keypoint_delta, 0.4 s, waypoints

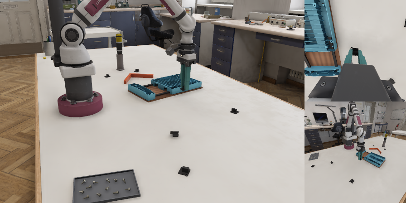R 134 357 1047, 0 100 0, 46 0 -89, 17. Camera 1186, 0 38 93, 100 0 0

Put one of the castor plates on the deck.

R481497543487500483511500521
